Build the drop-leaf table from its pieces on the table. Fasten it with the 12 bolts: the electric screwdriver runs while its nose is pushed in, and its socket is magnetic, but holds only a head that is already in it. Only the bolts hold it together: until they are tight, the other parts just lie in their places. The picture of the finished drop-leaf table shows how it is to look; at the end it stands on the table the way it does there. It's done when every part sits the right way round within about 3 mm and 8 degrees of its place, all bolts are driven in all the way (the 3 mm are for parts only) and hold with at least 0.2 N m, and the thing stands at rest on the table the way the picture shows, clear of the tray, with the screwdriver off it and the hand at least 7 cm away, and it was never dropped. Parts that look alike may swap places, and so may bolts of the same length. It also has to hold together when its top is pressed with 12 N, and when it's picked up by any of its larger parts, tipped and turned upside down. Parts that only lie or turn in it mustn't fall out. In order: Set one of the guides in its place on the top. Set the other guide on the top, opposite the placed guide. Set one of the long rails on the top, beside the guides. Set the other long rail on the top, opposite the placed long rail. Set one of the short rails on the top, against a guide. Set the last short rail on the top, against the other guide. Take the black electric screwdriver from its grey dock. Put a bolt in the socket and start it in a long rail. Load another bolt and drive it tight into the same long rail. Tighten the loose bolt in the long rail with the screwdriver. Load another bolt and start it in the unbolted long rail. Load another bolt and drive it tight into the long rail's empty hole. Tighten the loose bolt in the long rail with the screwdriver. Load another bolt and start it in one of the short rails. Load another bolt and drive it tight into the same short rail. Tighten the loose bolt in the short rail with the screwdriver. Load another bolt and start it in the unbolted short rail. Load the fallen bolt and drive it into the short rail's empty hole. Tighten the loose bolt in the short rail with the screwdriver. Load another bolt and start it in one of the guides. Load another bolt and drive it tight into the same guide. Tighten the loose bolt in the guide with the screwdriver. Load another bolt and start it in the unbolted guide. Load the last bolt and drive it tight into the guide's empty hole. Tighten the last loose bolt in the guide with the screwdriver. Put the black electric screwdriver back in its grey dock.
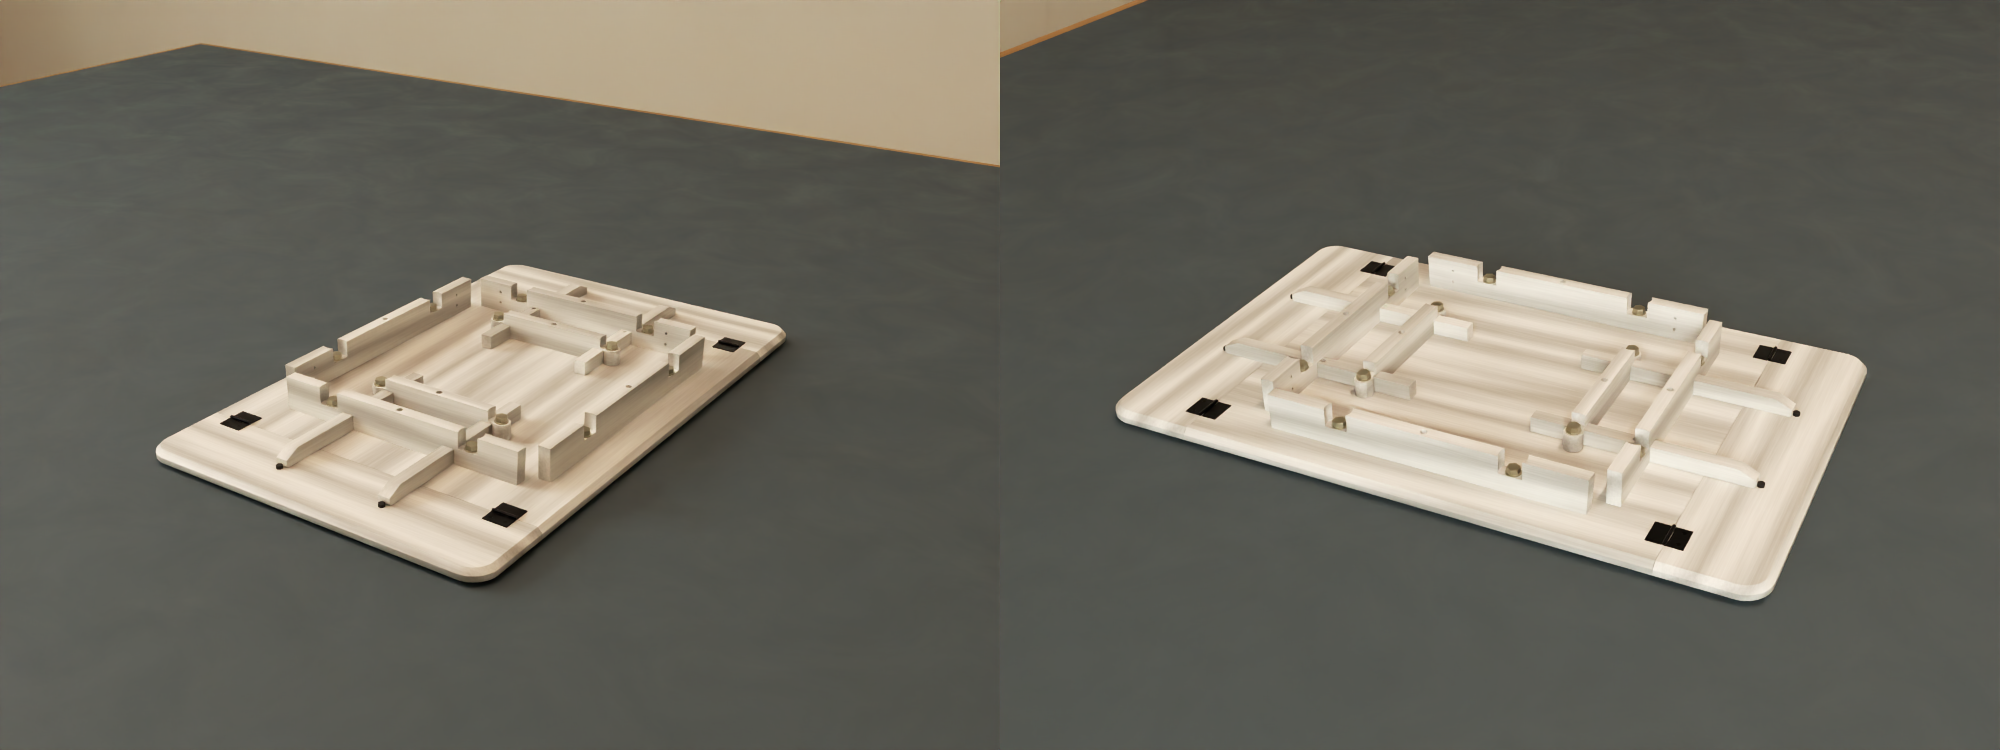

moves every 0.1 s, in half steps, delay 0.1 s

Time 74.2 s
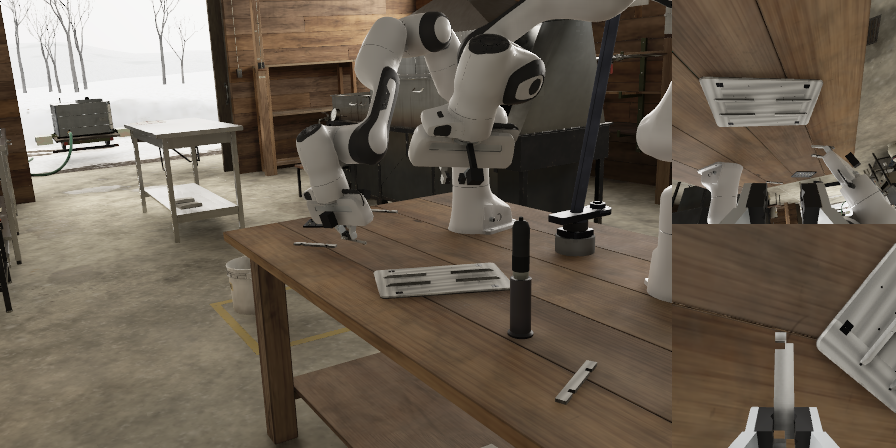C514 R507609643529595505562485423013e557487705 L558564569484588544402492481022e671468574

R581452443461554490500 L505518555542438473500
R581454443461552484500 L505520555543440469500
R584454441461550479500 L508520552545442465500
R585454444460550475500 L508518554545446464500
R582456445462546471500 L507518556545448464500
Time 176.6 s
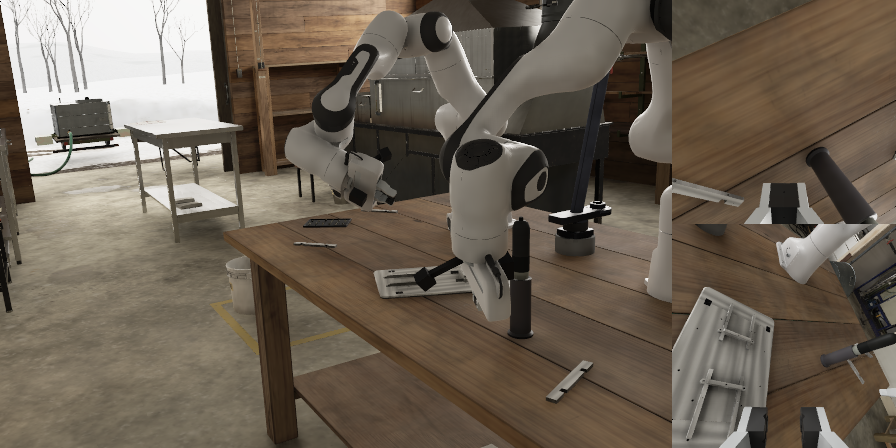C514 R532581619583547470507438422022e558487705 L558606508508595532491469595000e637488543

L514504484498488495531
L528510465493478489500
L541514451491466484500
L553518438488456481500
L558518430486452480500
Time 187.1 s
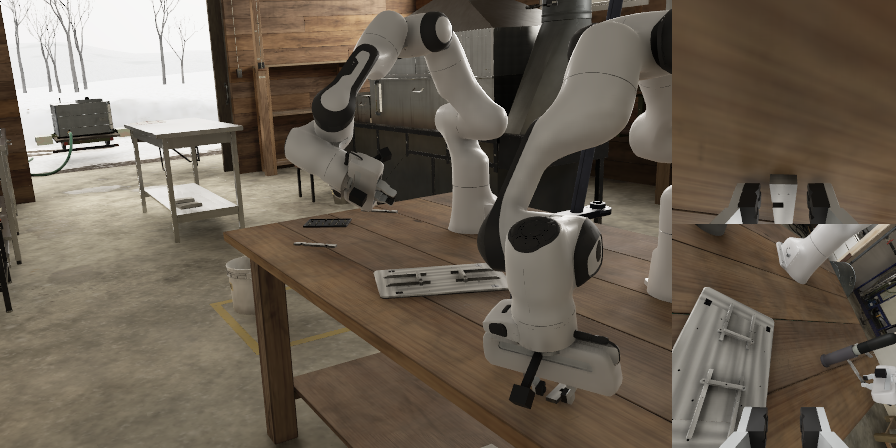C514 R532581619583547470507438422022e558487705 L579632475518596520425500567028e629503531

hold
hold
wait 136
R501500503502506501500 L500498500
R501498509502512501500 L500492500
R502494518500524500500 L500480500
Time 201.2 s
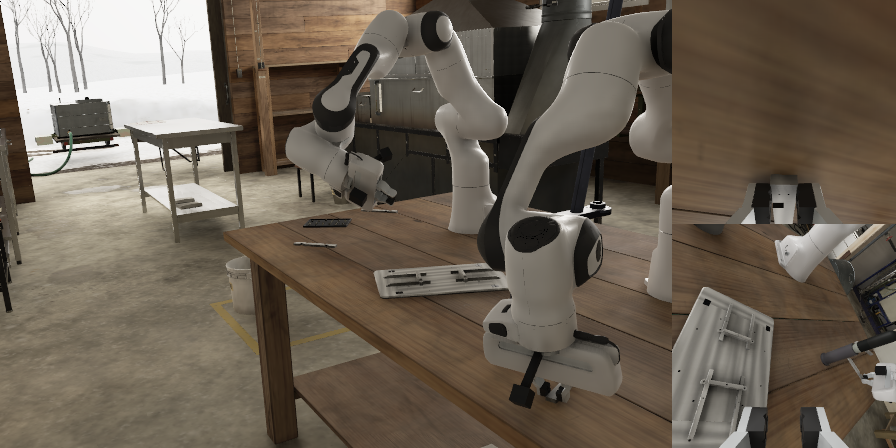C514 R532581620582548468505438421022e558487705 L579631475518596520425500567016e629503532

R503492527499540497500 L502468501
R508494531498548495500 L497458508502504501500
R514498526498548493500 L488452515504510501500
R522506510498538493500 L477452532507518505500
R529512491500524496500 L467458550511528506500
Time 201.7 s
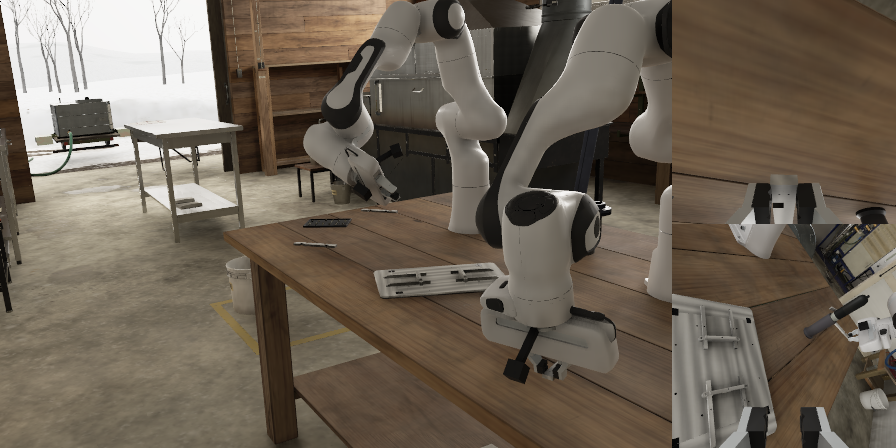C514 R535580626567544440474438426022e568478713 L577622477518596521429498570016e632498534

R532518478501510498500 L457462563514538509500
R530518471500504500500 L451464574515546512500
R524518475 L453464576516550514500
R518512481 L453466581518550515500
R508506490 L457468582518550515500
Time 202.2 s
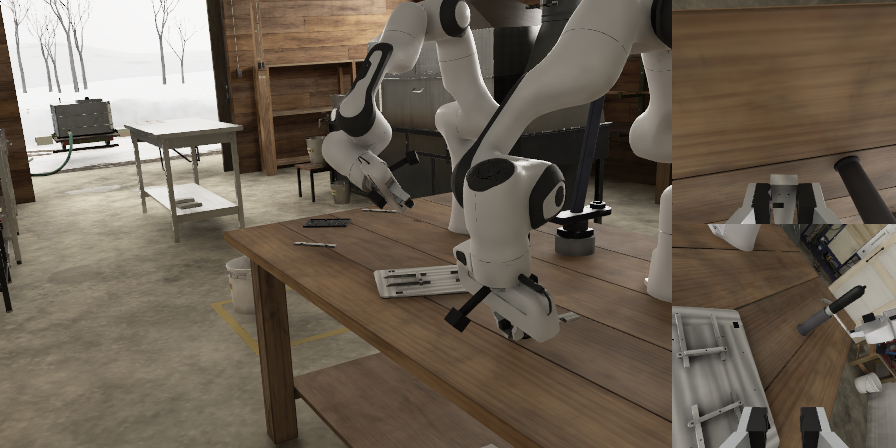C514 R542584620562542434467438429022e571477712 L566611495517595526463482591016e635492540

L460468585519552518500
L466466587518556520500
L467464588520556522500
L470466591520558522500
L479468592521560525500
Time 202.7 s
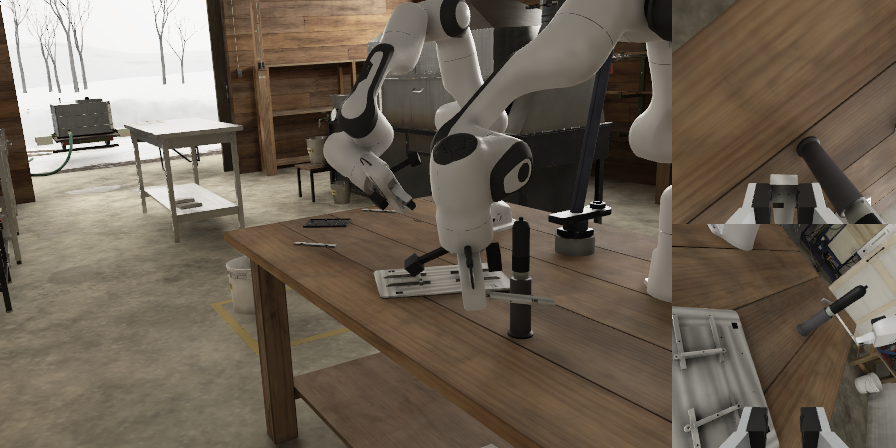C514 R543585619562542434467438429022e570477711 L556602519516593533517464592016e637488545

L484468596522560527500
L486468595521560529500
L490470596521562529500
L496470597521562531500
L501470596522562534500
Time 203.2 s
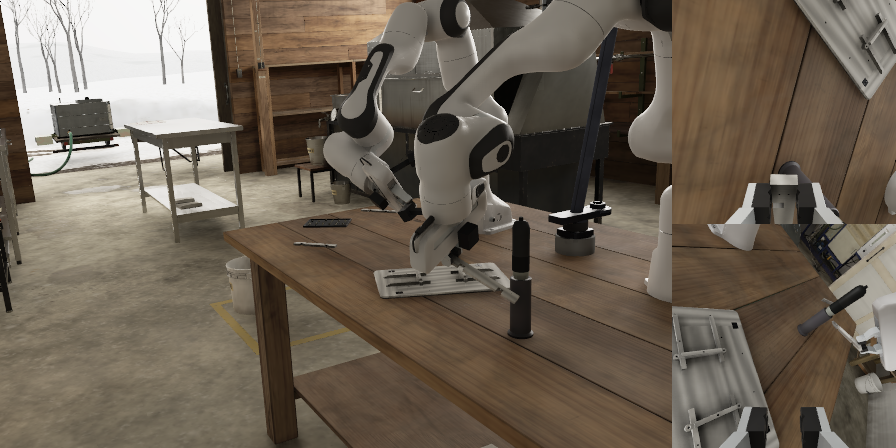C514 R543585619562542434467438429022e570477711 L552594544514590542573462557016e641483550

L504472593521562535500
L508474595521562535500
L510476595522560538500
L512476594522560538500
L515478593521560540500
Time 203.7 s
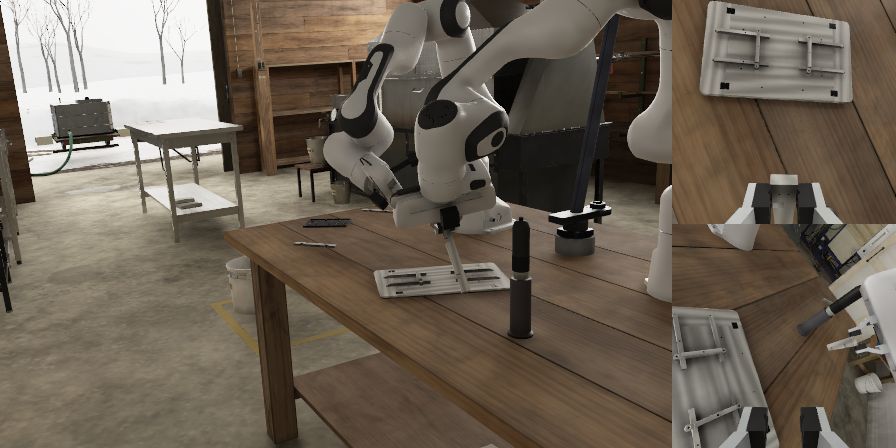C514 R543585619562542434467438429022e570477711 L554587570511585552599488499016e646478557

L518478594521560542500
L523480594520558544500
L525480594521558546500
L527482595522560549500
L526482591521558548500
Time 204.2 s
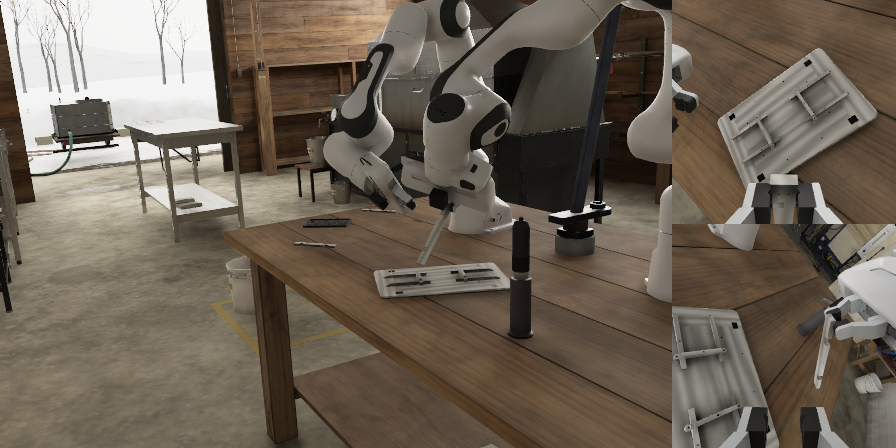C514 R543585619562542434467438429022e570477711 L559582595509578562579532448016e652474566

L526484584518552545500
L520488567514542537500
L513492545512528526500
L508496524508514514500
L503498510502506505500
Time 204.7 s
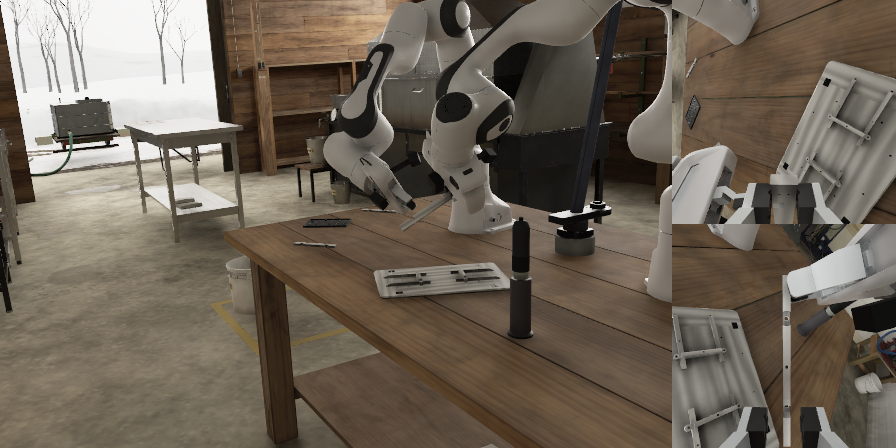C514 R543585619562542434467438429022e570477711 L565579613508572569538561431016e657472573

hold
hold
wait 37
R501500498
R503502497
R507506494
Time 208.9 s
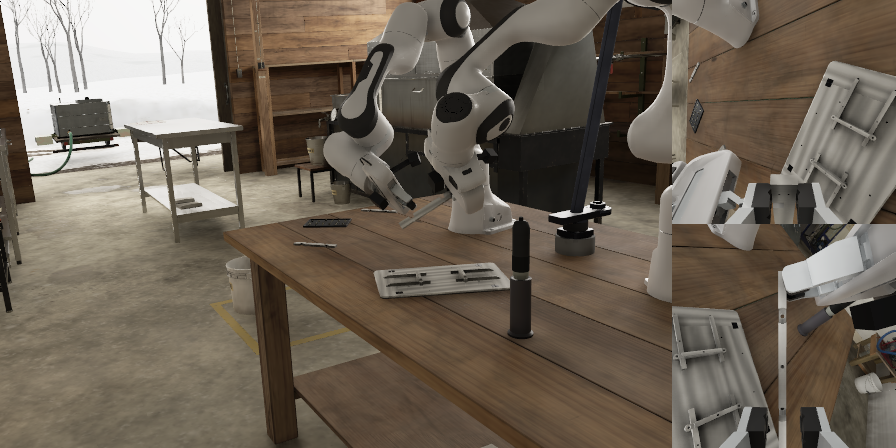C514 R543585619562543434467438429022e571477711 L565578614509572569537562431016e657471573

R510508491
R514510486
R519510484
R519510484
R516510487
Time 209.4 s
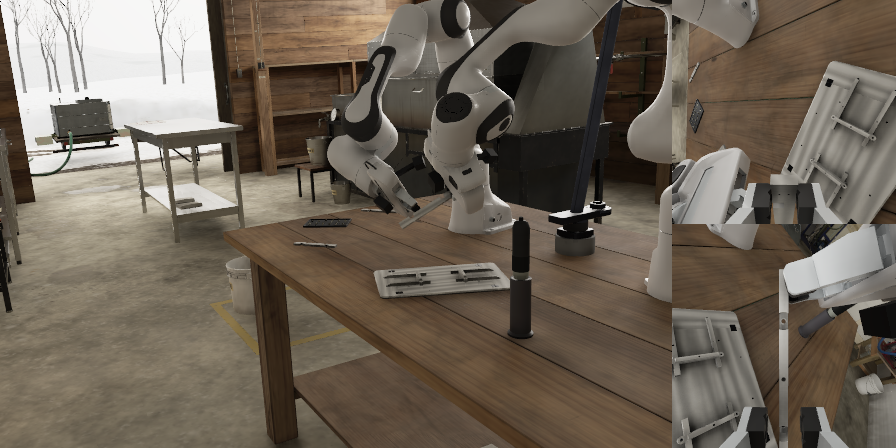C514 R546587616562542434467438429022e570478710 L565578614509572569537562431016e657471573

R510510489
R507506492
R504502495
hold
hold
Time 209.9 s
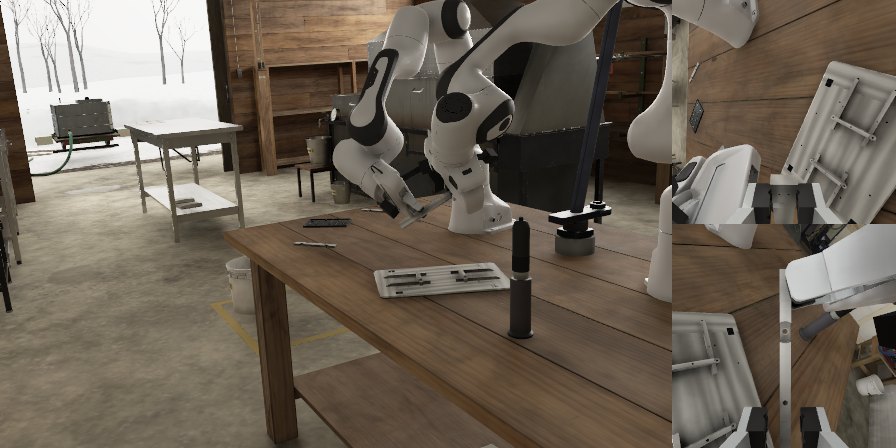C514 R549589613562542434467438429022e569479708 L565578614509572569537562431016e657471573

R500500500502500501478
hold
hold
hold
hold
hold
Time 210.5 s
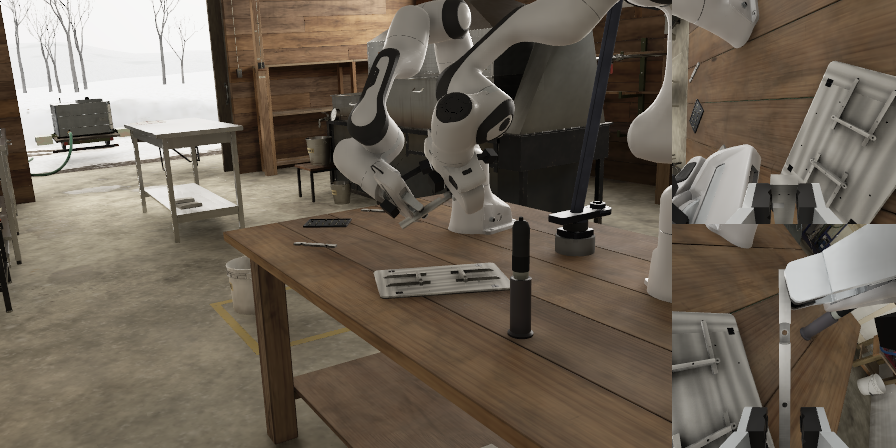C514 R549589613562543435467439428021e570479708 L565578614509572569537562431016e657471573

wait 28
L500500500500500500515
hold
hold
hold
hold
hold
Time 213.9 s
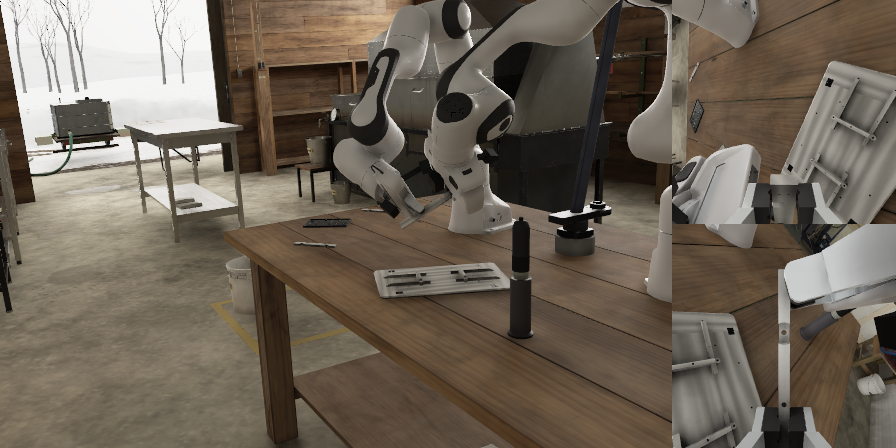C514 R549589613562543435467439428006e570479708 L565578614508572569537562431018e657471573

hold
hold
L501498498
L500494494
L498488489
L496480482
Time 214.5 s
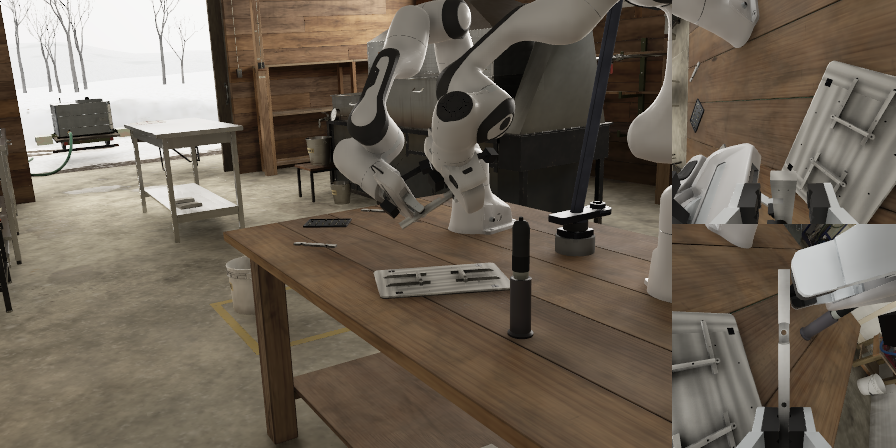C514 R549589613562543435467439428006e570479708 L565578613508572569537562431031e658471574

L498472471501498498500
L497466461500496496500
L499464451496492492493
L506468438493482485500
R499502502 L513472426490472475500
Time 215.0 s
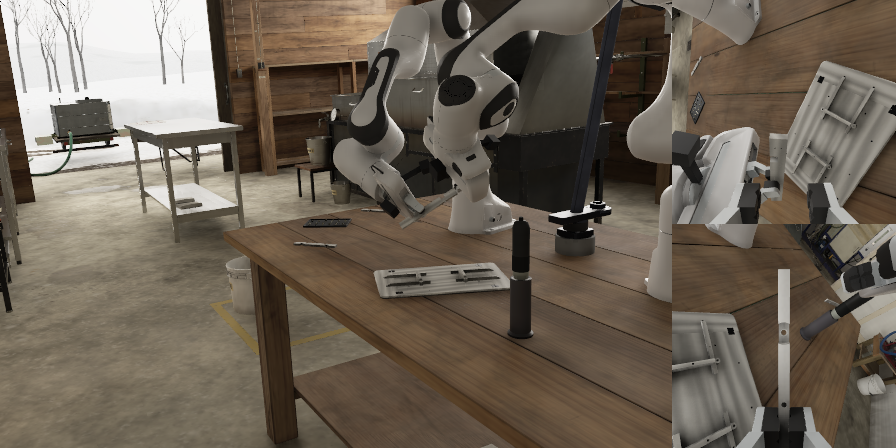C514 R549589613562543435467439428006e570479708 L564569603508573568543559432028e662470576

R500506504503500503500 L519478413487462467500
R504514512512498509500 L523484408484456462500
R509526522523494517500 L525488405483450460500
R511546538535490526500 L526492401483448460500
R515564552549486535500 L527494399483446460500
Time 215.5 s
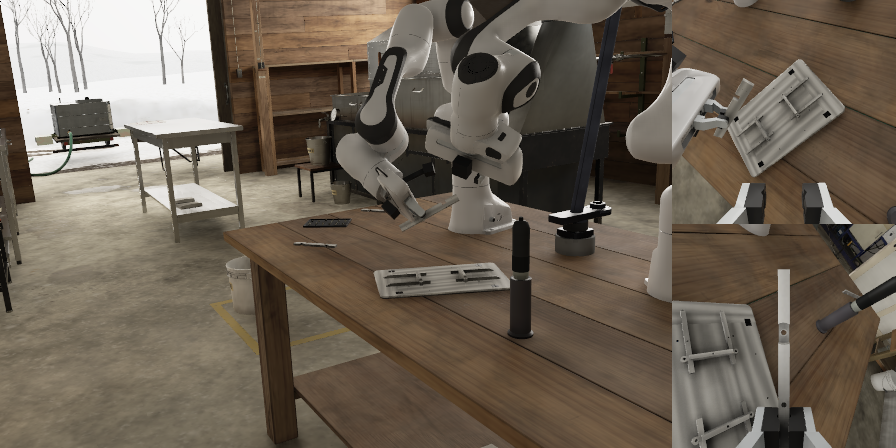C514 R550593617560556442474445420006e572478708 L570564579507579561582530451024e668469580

R516574559559484541500 L529498400480444461500
R516576561561484542500 L528504402480442461500
R515574557556484538500 L527508403482440463500
R512568547546486532500 L527510403483438466500
R509562533534490523500 L526512405483438466500
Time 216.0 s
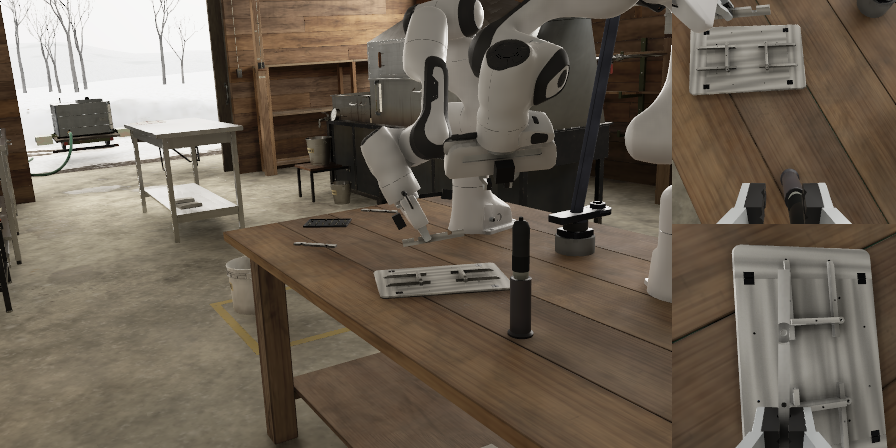C514 R553612633540591488499487401006e577478704 L578565553506586550600493501024e670469579

R504554518520494514500 L528518408482438468500
R503548510 L527522410481438470500
R502538505501498503500 L526524412481438470500
R501532503 L528526412483436472500
R500522500 L529528415482436474500
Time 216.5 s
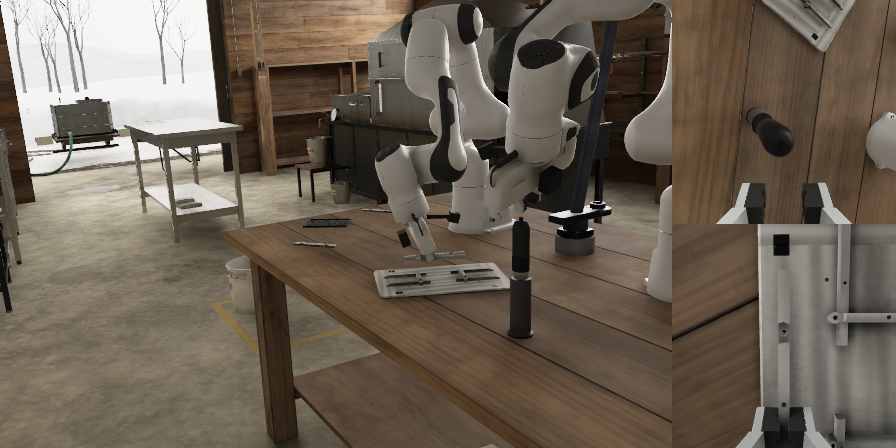C514 R554625636532595501504500400006e574483696 L585570528506592540576470558024e668469573

R501512498 L529532415483436477500
R500504500 L530538413482436479500
L531540411482434479500
L528542412484432481500
L528542412485432484500
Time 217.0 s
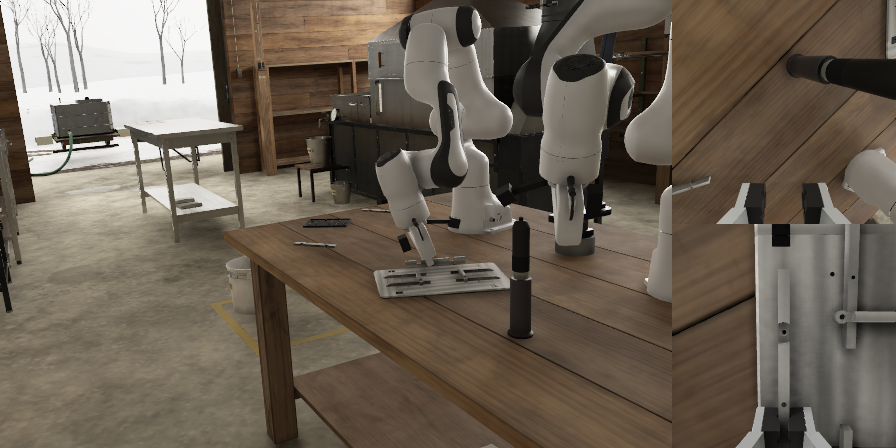C514 R554627636532595501504500400006e573485694 L593579505505596529520471594024e667470564

L529544415485434484500
L530546413484434486500
L529548415483432487500e501518441
L529548417485432490500
L528548419486434493500
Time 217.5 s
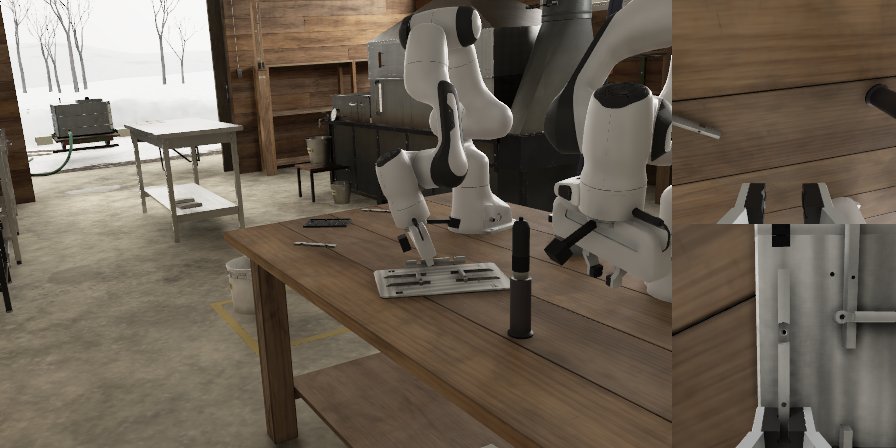C514 R554627636532595501504500400006e573485694 L601590482504598518456486588024e665473549

L528548419486436493500
L529548417485438494500
L529550417486438497500
L531550417488438498500
L528550423488442498500
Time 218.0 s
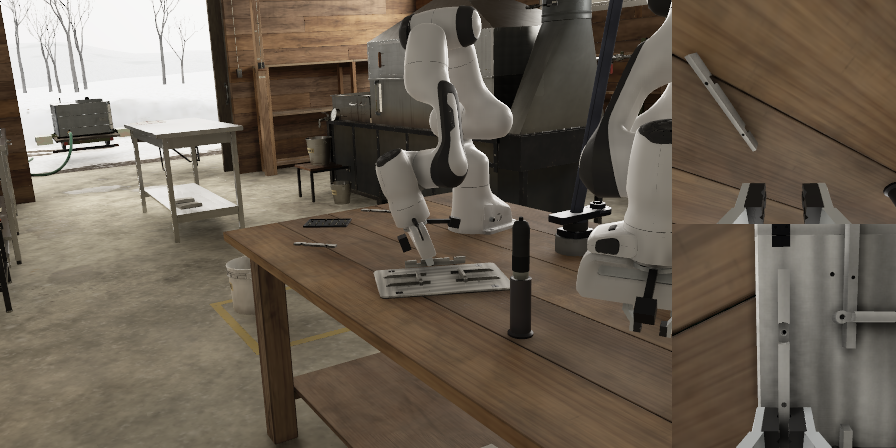C514 R554627636532595501504500400006e573485694 L609603460502600508412498548024e664480534

L522550436489452500500
L514550452491464501500
L507546470494478500500
L501538485496492500500
L500528494497498501500
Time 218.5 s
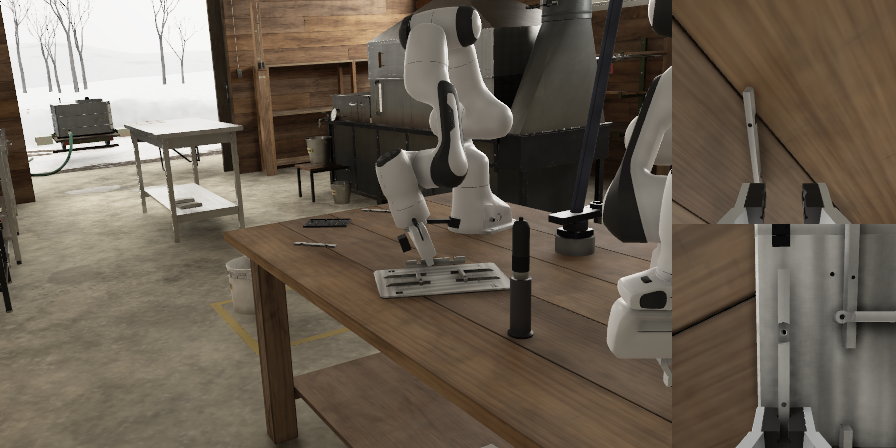C514 R554627636532595501504500400006e573485694 L614615447501600502401501515024e661489523

L498516499
hold
hold
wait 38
R500502500
R500506500499500502500
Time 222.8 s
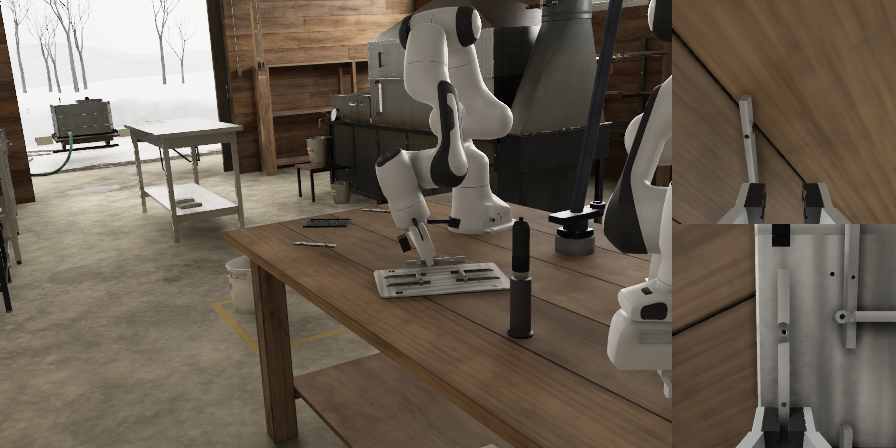C514 R554627636532595501504500400006e573485694 L614618447501600501401501515024e660491521

R500508500
R501508498
R501506498
R500506500
R500506500
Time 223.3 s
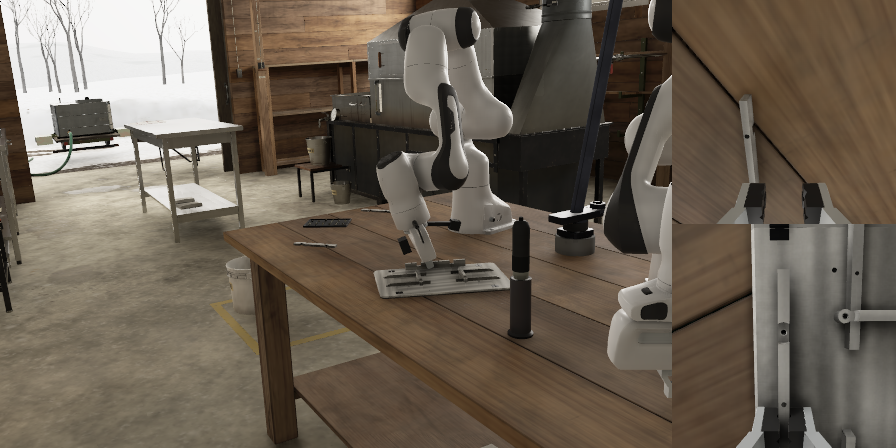C514 R554629636531595501504500400006e572486693 L614618447501600501401501515024e660491521

R500506500
R500500500
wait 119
R500500500500500500514 L503502499
R500500500500500500511 L507504498
R500498500 L513510499
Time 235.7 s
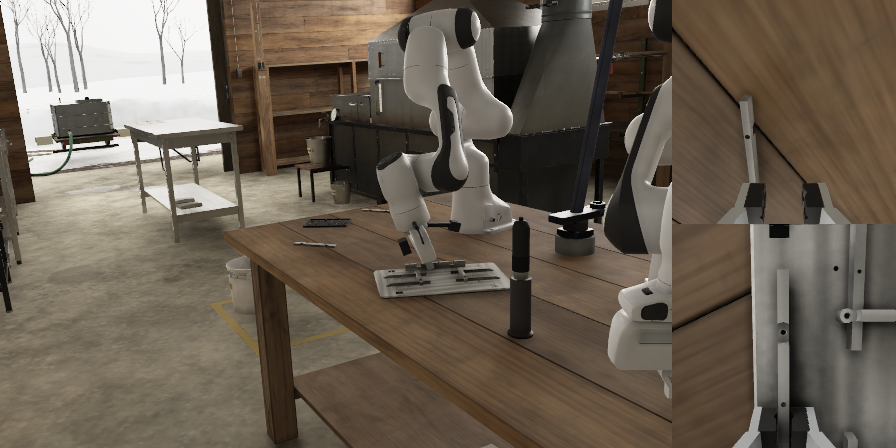C514 R554629636531595501504500400016e572486693 L614618446501600501401501515024e660491521

R500492500 L520518497
R500482500 L527524497
R500472500 L529528496
R498464499 L525530496498502499500
R498462499 L518534498
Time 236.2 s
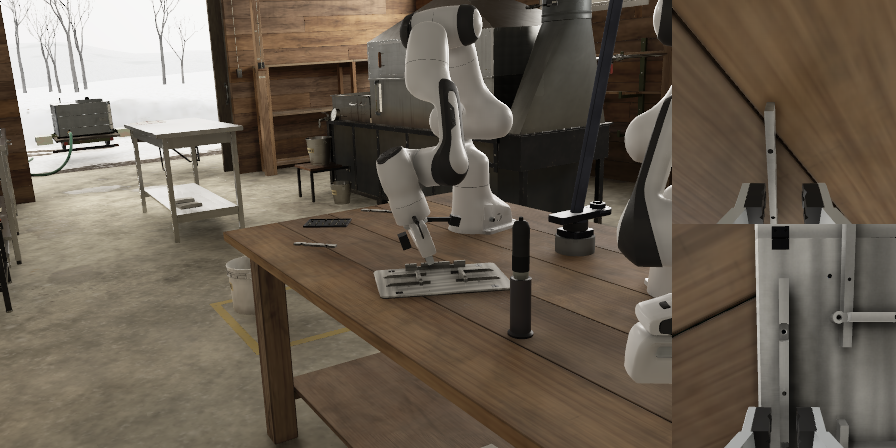C514 R554625636531595501504500400017e573484695 L620624445501600501401501515024e661493519

R500466500 L509532499
R502476501 L505528498
R500486500 L502522501
L500514500
R500498500 L498508499
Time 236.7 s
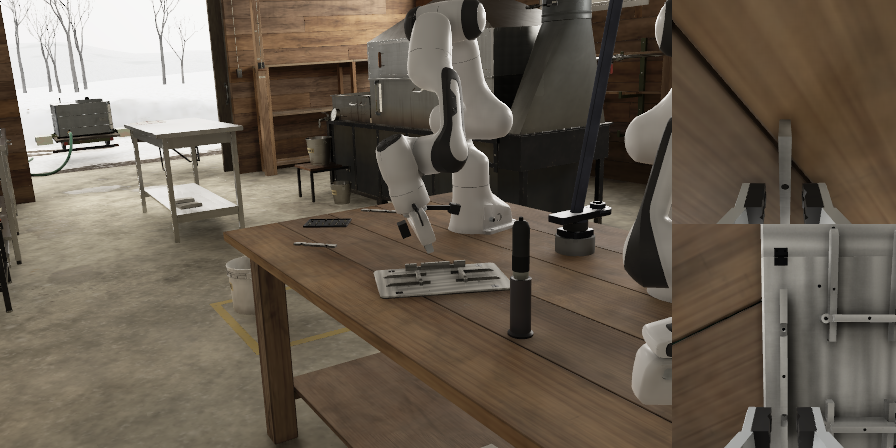C514 R554618636531595501504500400017e577480700 L622631445501600501401501515024e661497515

hold
hold
L500498500500500500476
hold
hold
hold
